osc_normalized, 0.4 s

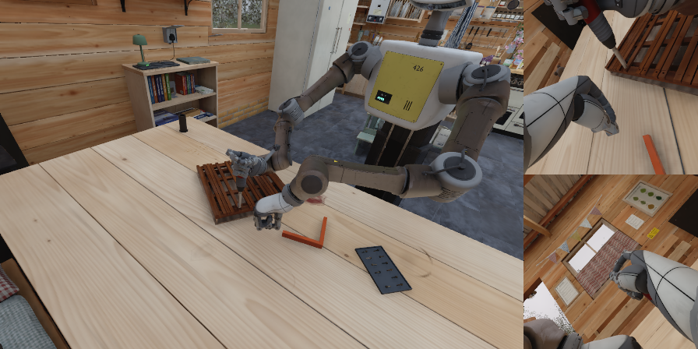R 796 25 235, 33 91 23, 82 -40 42, 0, tips 25 84 120, 25 93 111, 6 50 81, -12 43 77. L 770 98 59, -5 8 -100, -76 65 9, 0, tips 19 -45 122, 20 -56 123, 7 -48 74, -11 -45 66. Base. Camera 1104 475 605, -50 -65 -57, -83 55 9

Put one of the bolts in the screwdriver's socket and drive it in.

[0.001, 0.000, -0.007, 0.000, 0.000, 0.000, 0.99, 0.000, 0.000, 0.000, 0.000, 0.000, 0.000, 0.000, 0.000, 0.000, 0.000, 0.000, 0.000, 0.000, 0.000, 0.000, 0.000, 0.000, 0.000, 1.00, 0.000, 0.000, 0.000, 0.000, 0.000, 0.000, 0.000, 0.000, 0.000, 0.000, 0.000, 0.000, 0.000, 0.000, 0.000]
